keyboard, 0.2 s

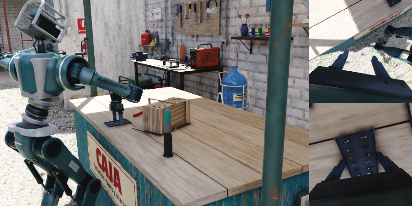R -249 583 1915, 0 100 -1, 46 0 -89, 96. L -657 326 2193, 33 94 -9, -26 0 -96, 69. Base. Camera 599, -1 24 97, 100 3 0

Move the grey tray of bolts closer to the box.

R> f5 s1 x16
